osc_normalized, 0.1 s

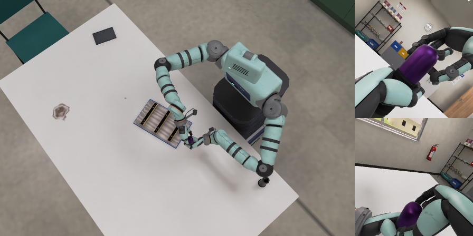R 528 54 270, -22 29 -93, 74 67 4, 30, tips 14 11 105, 12 69 106, 5 38 55. L 546 10 215, 40 -92 5, -92 -40 1, 0, tips 29 -51 88, 16 -30 67, 5 -28 65. Base. Camera 833 428 1909, -19 -29 -94, -76 64 -5

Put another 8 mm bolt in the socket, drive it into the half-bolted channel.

[0.000, 0.000, 0.000, 0.000, 0.000, 0.000, -0.10, -0.001, -0.006, 0.000, -0.001, -0.007, 0.001, 0.000, 0.000, 0.014, 0.000, 0.000, 0.000, 0.000, 0.000, 0.000, 1.00, 0.000, 0.000, 0.000, 0.000, 0.000, 0.000, 0.000, 0.000, 0.000, 0.000, 0.000, 0.000]
